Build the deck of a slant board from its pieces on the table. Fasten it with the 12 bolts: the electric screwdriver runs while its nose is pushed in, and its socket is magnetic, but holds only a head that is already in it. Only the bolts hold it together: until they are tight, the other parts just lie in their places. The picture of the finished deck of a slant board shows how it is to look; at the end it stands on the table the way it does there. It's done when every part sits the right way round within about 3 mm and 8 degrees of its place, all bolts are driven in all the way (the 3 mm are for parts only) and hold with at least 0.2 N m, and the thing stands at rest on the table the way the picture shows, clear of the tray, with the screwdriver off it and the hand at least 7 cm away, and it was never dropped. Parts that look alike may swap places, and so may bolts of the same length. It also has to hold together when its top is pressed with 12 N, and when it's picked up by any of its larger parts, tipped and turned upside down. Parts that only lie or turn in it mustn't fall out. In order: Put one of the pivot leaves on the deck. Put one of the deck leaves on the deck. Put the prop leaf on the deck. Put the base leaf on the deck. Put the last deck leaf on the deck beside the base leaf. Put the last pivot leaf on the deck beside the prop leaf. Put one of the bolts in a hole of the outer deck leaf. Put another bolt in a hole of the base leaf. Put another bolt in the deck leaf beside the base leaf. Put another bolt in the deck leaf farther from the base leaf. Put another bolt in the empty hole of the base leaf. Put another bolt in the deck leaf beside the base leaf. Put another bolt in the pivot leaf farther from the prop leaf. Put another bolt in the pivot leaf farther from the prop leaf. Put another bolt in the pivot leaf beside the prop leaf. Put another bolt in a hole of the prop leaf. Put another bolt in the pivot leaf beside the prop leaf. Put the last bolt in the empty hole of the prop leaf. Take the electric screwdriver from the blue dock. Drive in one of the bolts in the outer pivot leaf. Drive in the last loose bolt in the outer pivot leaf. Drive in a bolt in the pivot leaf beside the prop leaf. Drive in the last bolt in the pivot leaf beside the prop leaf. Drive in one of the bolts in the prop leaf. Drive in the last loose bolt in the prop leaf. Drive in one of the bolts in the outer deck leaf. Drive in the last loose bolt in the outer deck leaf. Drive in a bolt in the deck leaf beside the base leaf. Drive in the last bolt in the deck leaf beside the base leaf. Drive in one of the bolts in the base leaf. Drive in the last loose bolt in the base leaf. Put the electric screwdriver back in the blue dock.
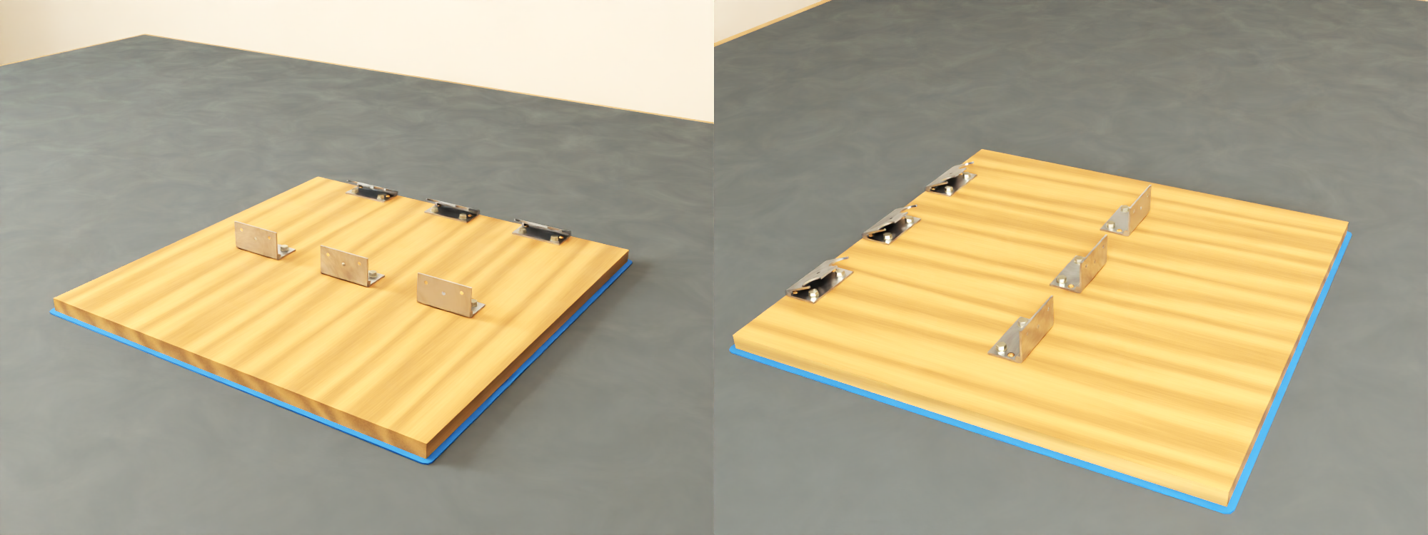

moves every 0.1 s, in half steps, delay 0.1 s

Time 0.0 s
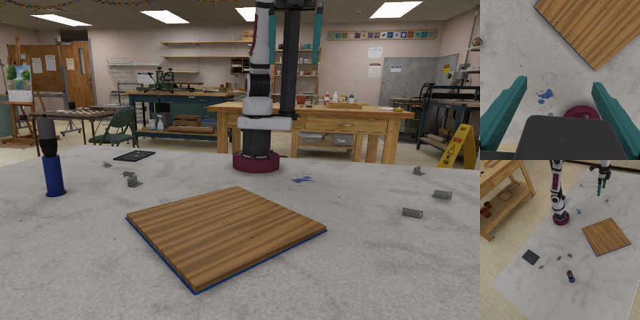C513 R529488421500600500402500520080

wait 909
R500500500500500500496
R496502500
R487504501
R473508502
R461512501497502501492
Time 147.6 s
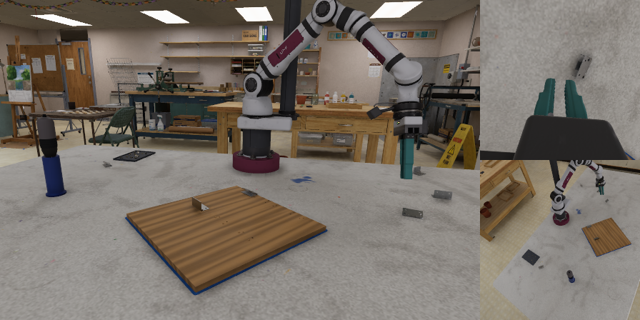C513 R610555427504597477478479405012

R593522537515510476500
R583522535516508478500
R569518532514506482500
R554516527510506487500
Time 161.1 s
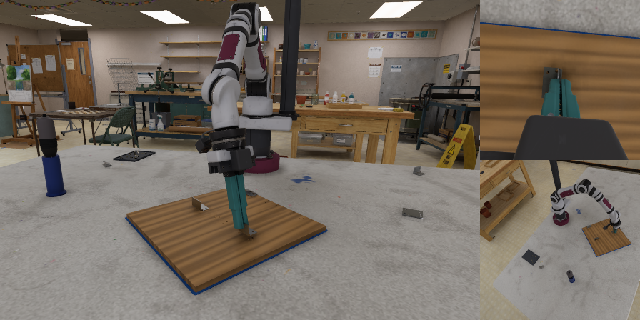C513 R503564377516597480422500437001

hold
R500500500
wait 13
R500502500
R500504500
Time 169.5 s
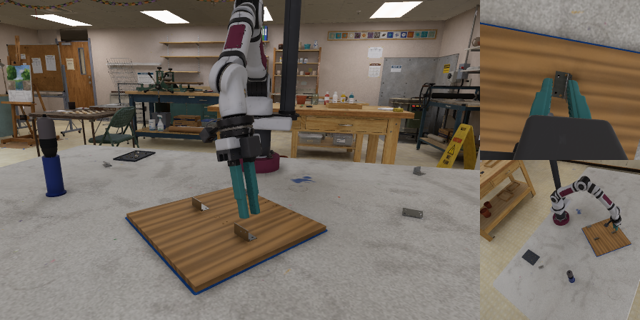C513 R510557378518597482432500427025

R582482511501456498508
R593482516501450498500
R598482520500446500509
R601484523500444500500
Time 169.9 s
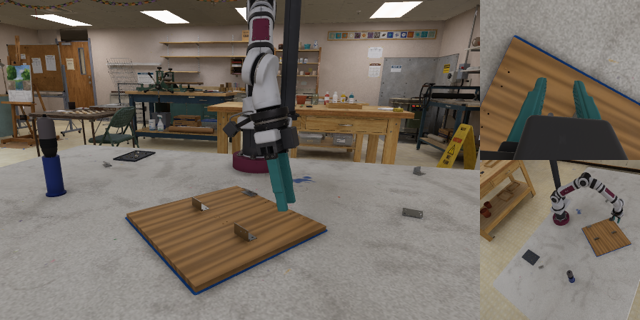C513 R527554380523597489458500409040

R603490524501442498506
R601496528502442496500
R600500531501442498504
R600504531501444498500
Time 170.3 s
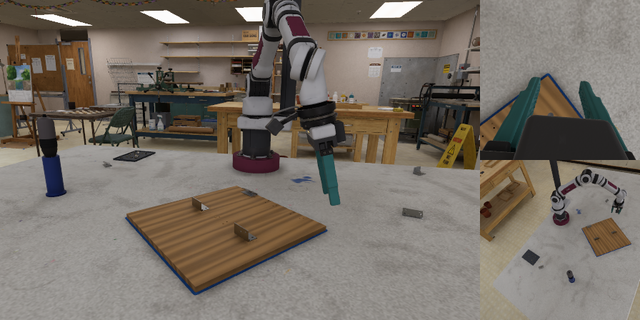C513 R552552387525597502506500400052

R597508532501444498500
R596514534501444498500
R595518536501444498500
R592522539501446498500
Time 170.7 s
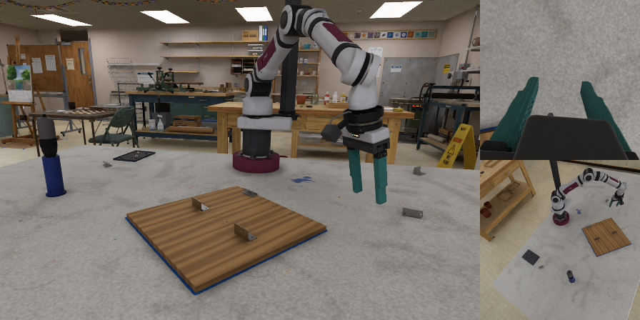C513 R573554394522597512547501412052

R589526542501446498500
R584528542499448497500
R581528541499452497500
R571528537501460498500
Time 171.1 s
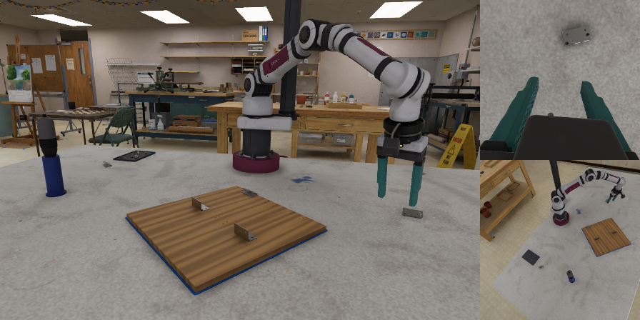C513 R591560403515597520577501436052

R556526532501466498500
R542522524501474498500
R530516517499482497500
R519512510499490497500
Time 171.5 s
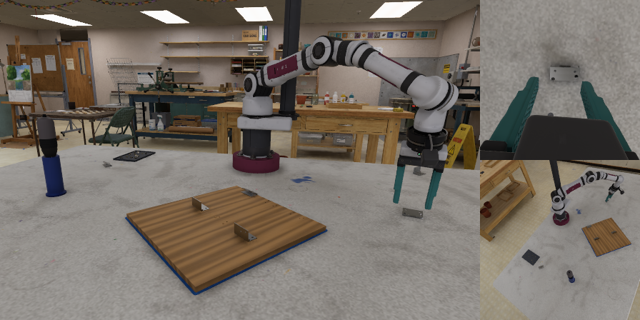C513 R601565409511597523589501454052

R509510504
R504508502
R501506503
hold
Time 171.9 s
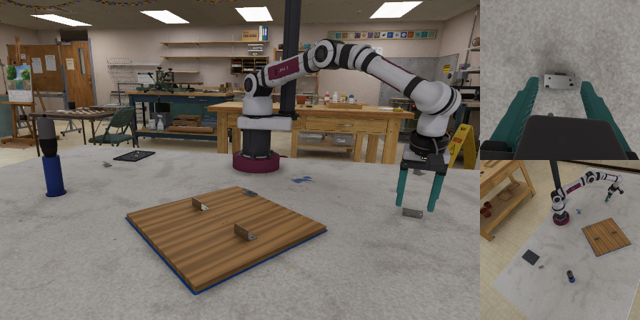C513 R603567410511597523589500455052

hold
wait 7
R500502500
R500506500
R500512500
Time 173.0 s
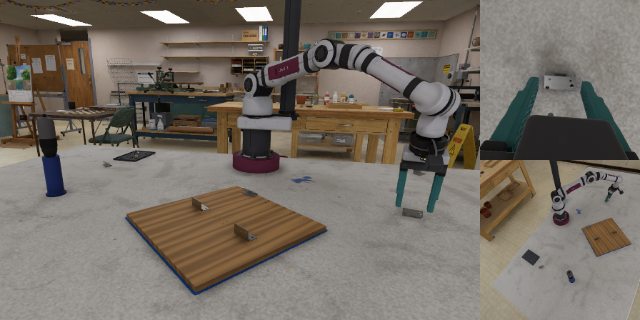C513 R602567410512597523589500455052

R502516501
R501516503
R499510502
R500504500500500500496
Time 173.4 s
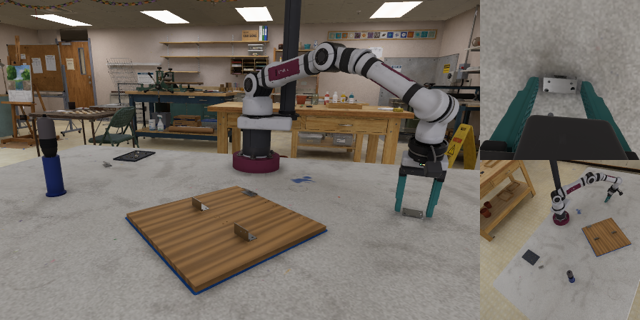C513 R603570410512597523589500455052

hold
hold
R500500500500500500496
hold
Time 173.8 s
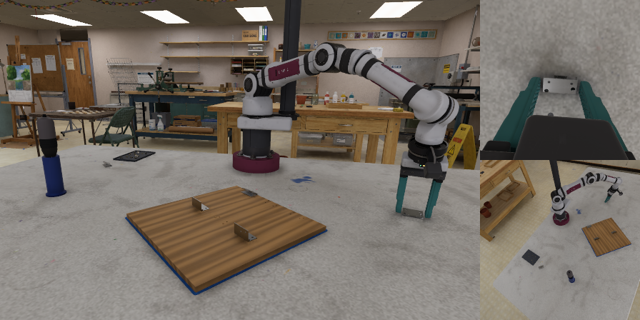C513 R603570410511597523589500455044

R500500500500500500496
hold
R500500500500500500496
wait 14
R500498500
R500492500
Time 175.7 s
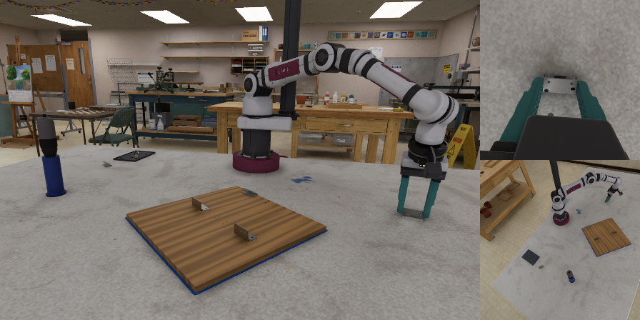C513 R603570410512597523589500455041

R500484500
R497478503
R491476505502502501500
R483480510502504501500
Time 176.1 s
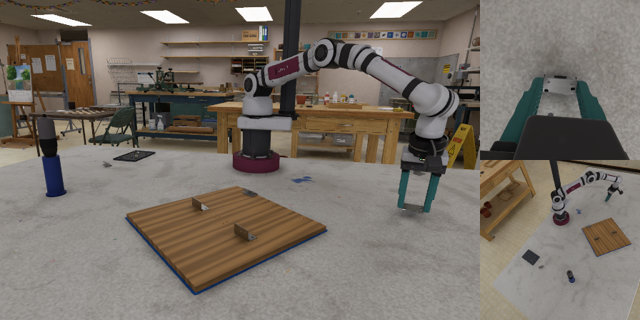C513 R602566411512597523589500454041

R473484517502506501500
R463486526502510501500
R454488532502514501500
R443494541502518501500
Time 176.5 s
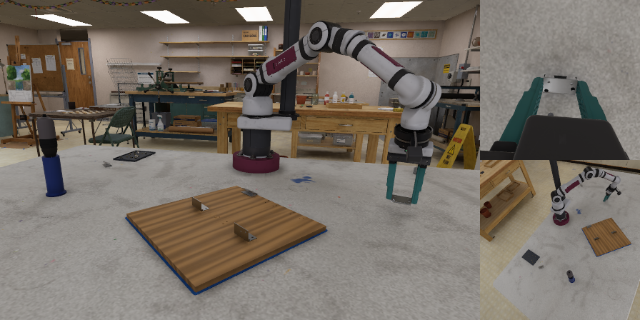C513 R596563415514596522586500449041

R442502545502520501500
R449508539501520503500
R458514532500516504500
R469520522499510502500
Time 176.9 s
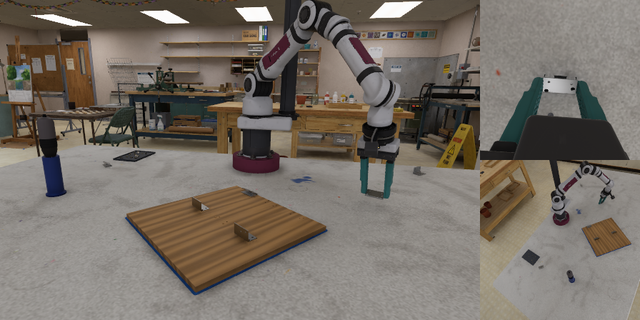C513 R583565424517597520577500436041

R481520514499506502500
R491520507
R497520503
R500514500
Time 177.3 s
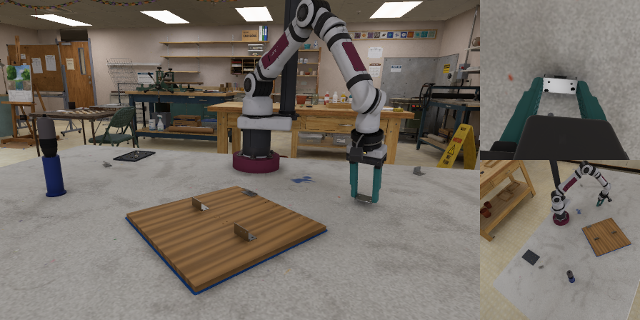C513 R581569426516597519575500434041

R501508498
hold
R500502500
hold
hold
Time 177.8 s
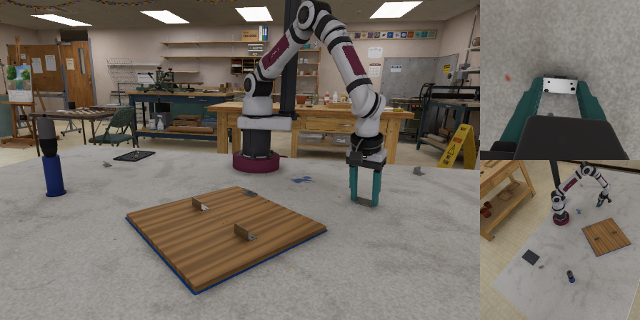C513 R581570426516597519575500434041

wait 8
R500500500500500500515
R500500500500500500511
hold
hold
hold
hold
hold
hold
hold
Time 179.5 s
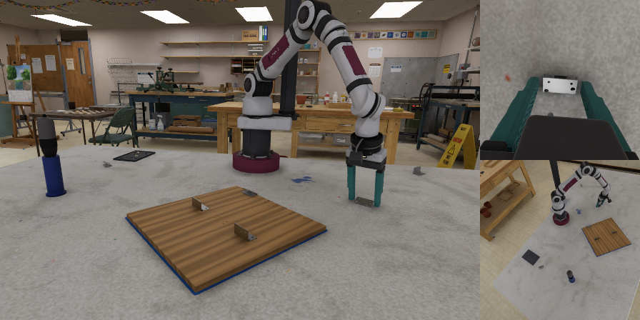C513 R581570426516597519575500434052

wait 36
R500498500
R500494500
R502492501503500499500
R502494501506500496500
R500496500512500492500
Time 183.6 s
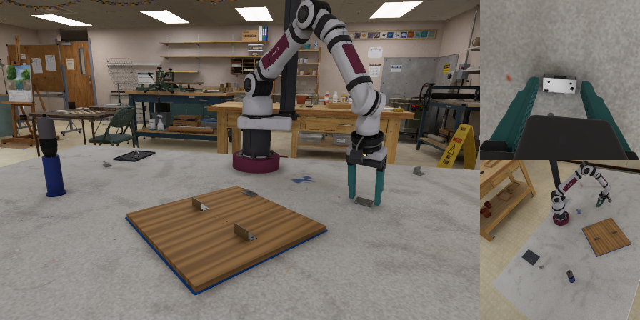C513 R581569426518596521575501434052

R500498500518500488500
R498500499523500482500
R500502500525500478500
R500502500519500480500
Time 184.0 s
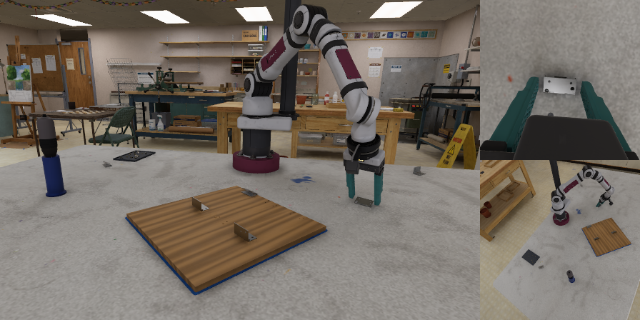C513 R581569426529589536575502434052

R500504500513500486500
R500506500506500492500
R500506500
R500504500
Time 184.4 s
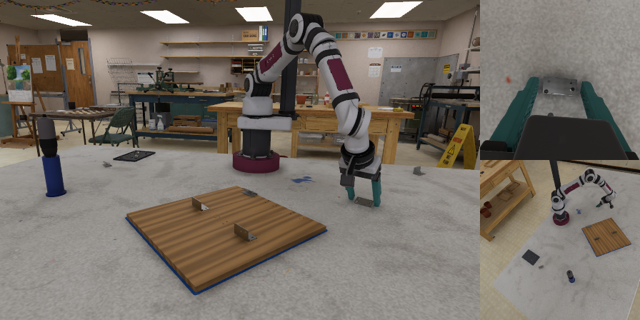C513 R581570426535584541576500434052

R500504500
hold
hold
R500500500500502500496
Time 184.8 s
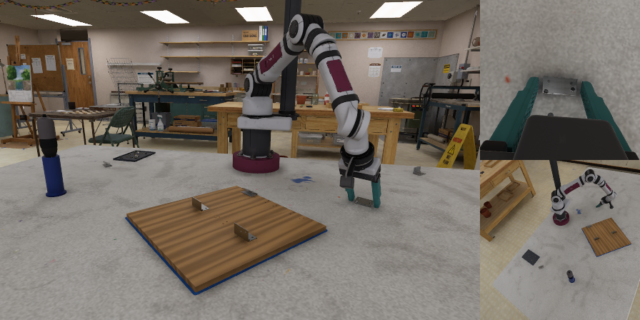C513 R581570426535584541575500434052

hold
hold
R498500499500498500496
hold
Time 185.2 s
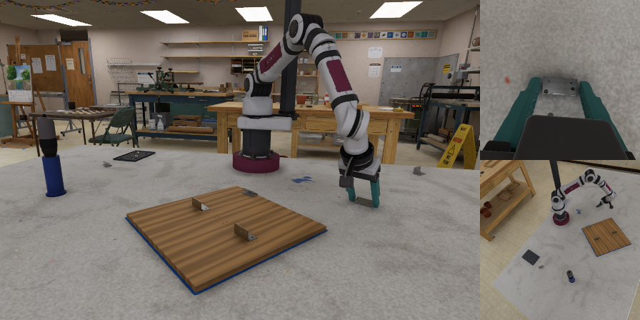C513 R581570426536584541575500434045

R500500500500500500496
hold
R500500500500500500496
hold
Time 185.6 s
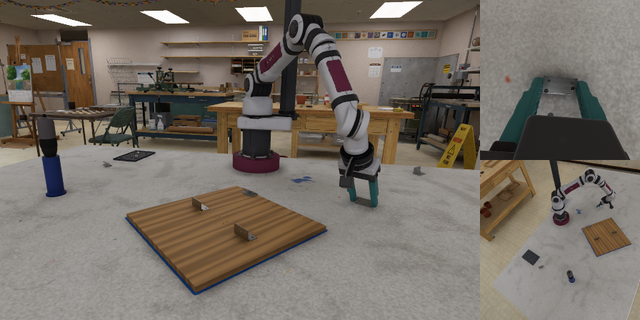C513 R581570426536584541575500434041

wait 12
R500498500
R500492500
R500484500
R498478499499500502500
R497478497495502507500
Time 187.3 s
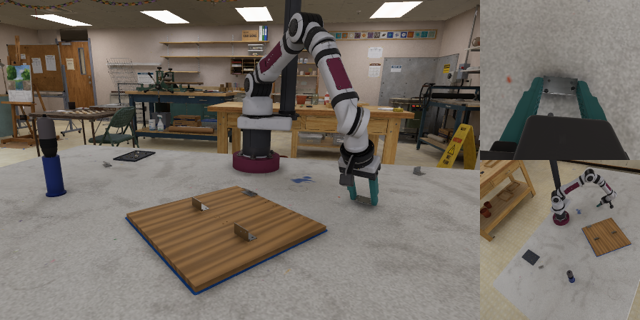C513 R581568426536584541575500434041

R493484495489504515500
R489490491484504522500
R485496489478504527500
R481498488473504534500
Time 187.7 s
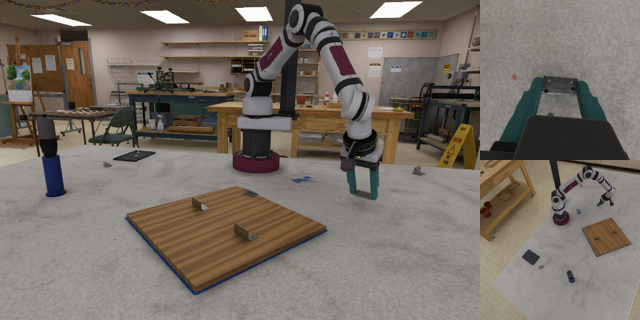C513 R579565424526591531573503432041

R479496487471506538500
R480496485470508540500
R479496487468506539500
R479496487468506539500
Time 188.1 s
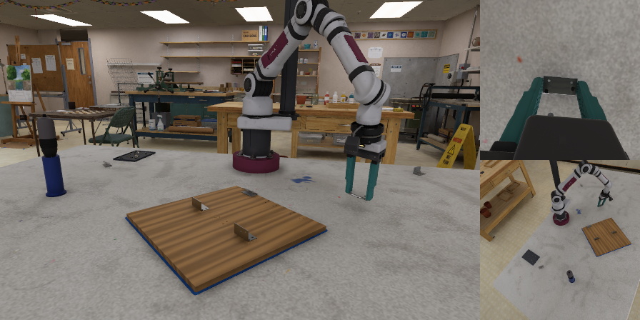C513 R574564422500600510568507427041

R478498486468508541500
R477500484467508542500
R475500483463508545500
R473500482459508550500
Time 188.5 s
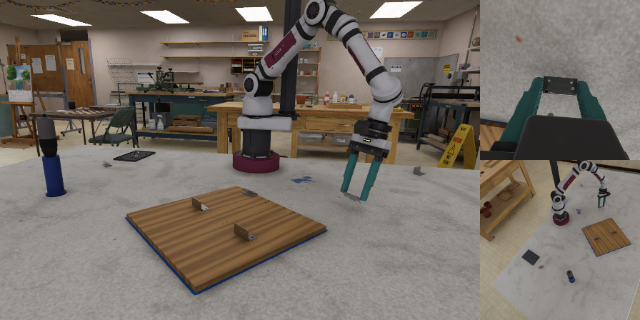C513 R569564418470594487561509422041

R470500483458508552500
R470500483457508551500
R474500485457508549500
R476500485463508545500
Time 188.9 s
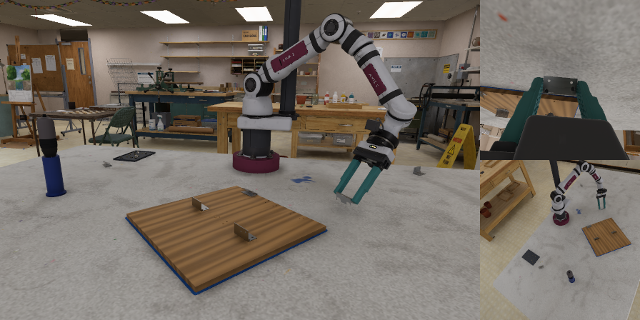C513 R563564415437569464553505416041

R479502489469506537500
R483506493475504528500
R489510495482504521500
R493514497489502515500
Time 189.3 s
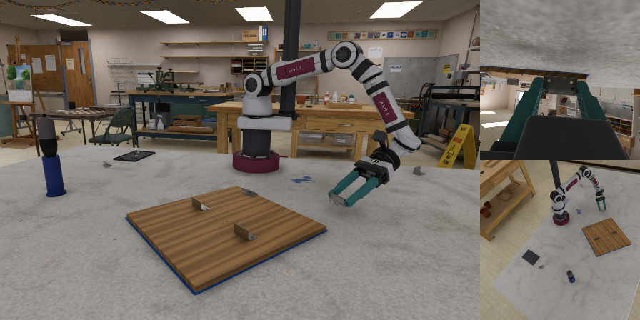C513 R559565413421542456548500412041

R496520500
R497520501
R500516500
R500510500
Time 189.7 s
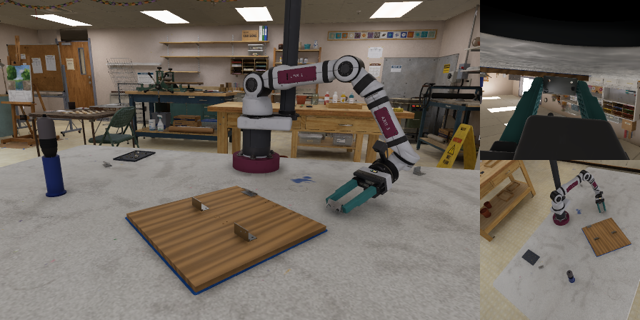C513 R558568412418537455548500412041

hold
hold
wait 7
R500502500500500500514
R500502500500500500511
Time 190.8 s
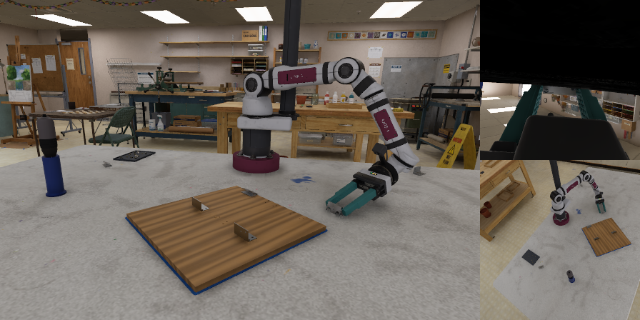C513 R558569412418537455548500412041

hold
hold
hold
hold
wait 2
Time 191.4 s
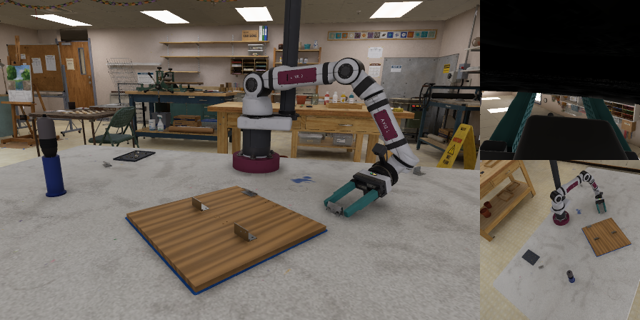C513 R558569412419537455548500412052

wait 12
R500498500
R500496500
R500494500
R500492500503502499500
R500490500506504496500
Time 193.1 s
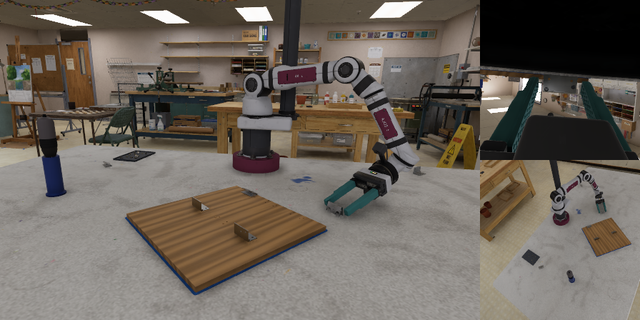C513 R558568412419537455548500412052

R498492499512508492500
R498492499518512488500
R498488499528514481500
R497488501534516475500
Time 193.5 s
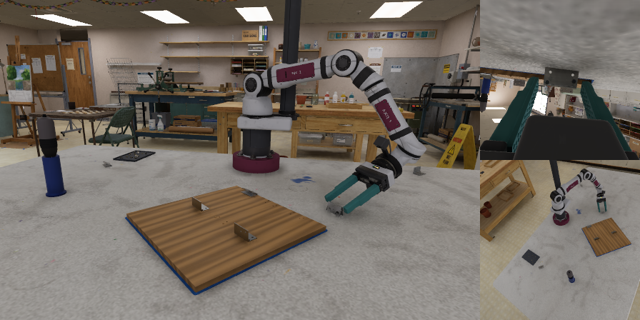C513 R557566412420551469541508409052

R497488501539516469500
R499488502542516462500
R500488500542514457500
R498490499541510454500
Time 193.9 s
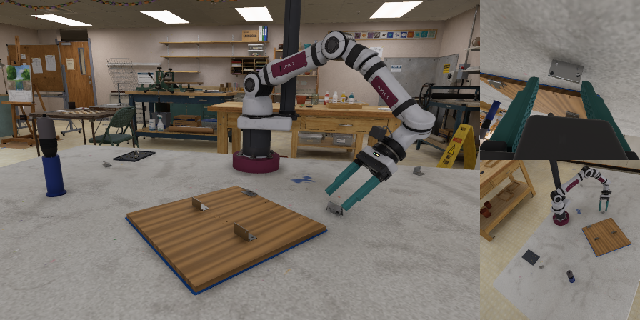C513 R557564413436577497535526410052

R498492499536508450500
R500496500533508447500
R500500500531506443500
R498502499525504441500
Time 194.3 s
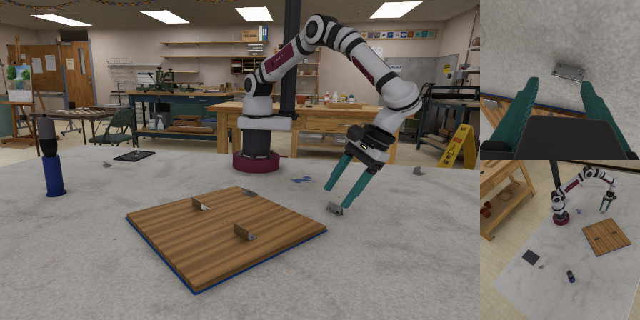C513 R557563413471593522543533416052

R498506499519506441500
R500508500512506440500
R500514500508508440500
R499516497504510445500
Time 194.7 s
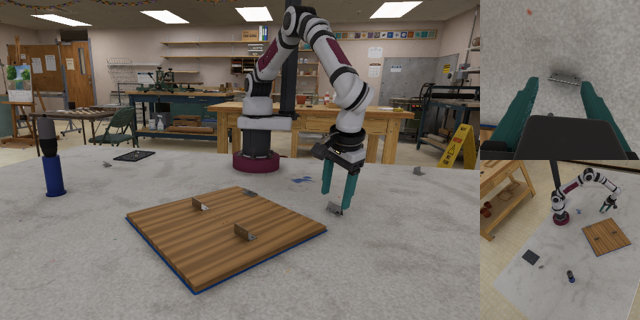C513 R557565412515594531552519417052

R499516497500512454500
R498516499497510462500
R498514499496508472500
R500512500498506484500
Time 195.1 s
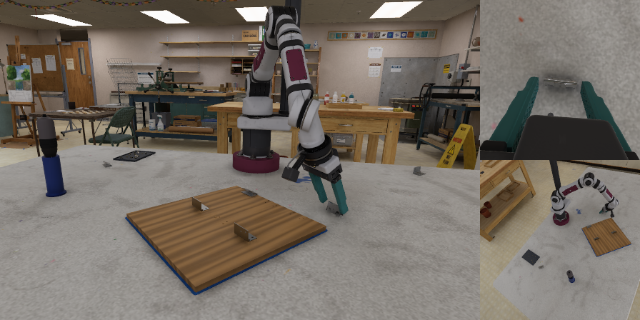C513 R557568412544586528549503413052

R500510500499504493500
R500508500499502497500
R500506500
R500504500500500500496
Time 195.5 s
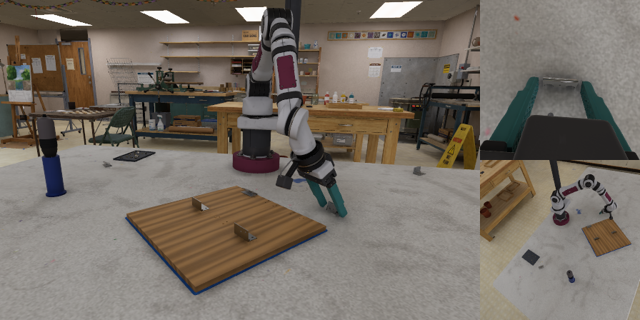C513 R557570412547584526548501412052

R500502500
hold
hold
R500500500500500500496
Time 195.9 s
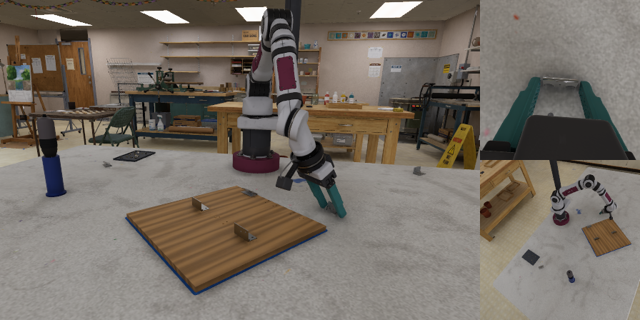C513 R557570412547584526548500412048

hold
R500500500500500500496
hold
R500500500500500500496
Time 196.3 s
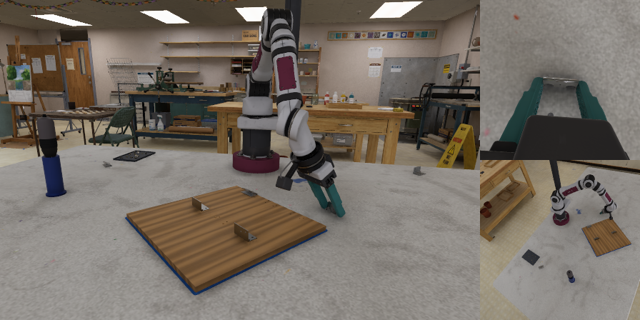C513 R557570412547584526548500412041

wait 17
R500496500
R500490500
R500482500499500502500
R498476499500500504500
R496480498502496510500
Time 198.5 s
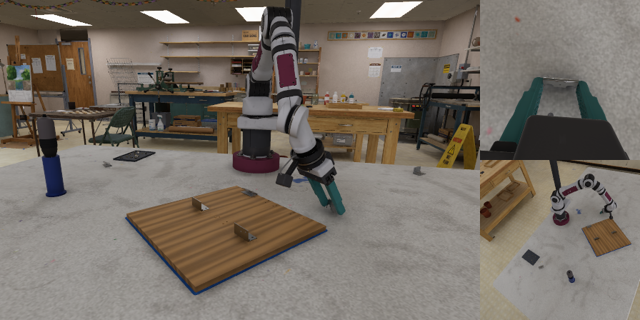C513 R557568412547584526548500412041

R493486495501494518500
R488490493501494529500
R482494492499492539500
R478496491494492550500
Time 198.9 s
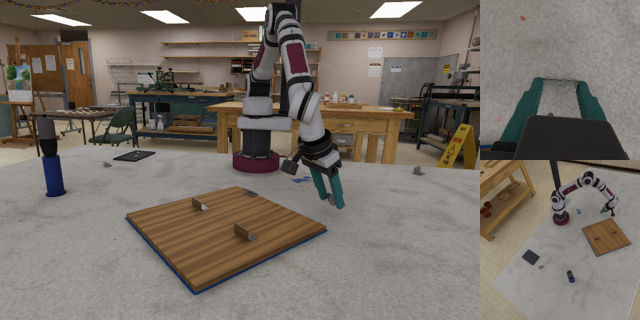C513 R555564411531591528550510414041

R476494490491494557500
R474494489487494562500
R473494486482494562500
R475494487477494560500
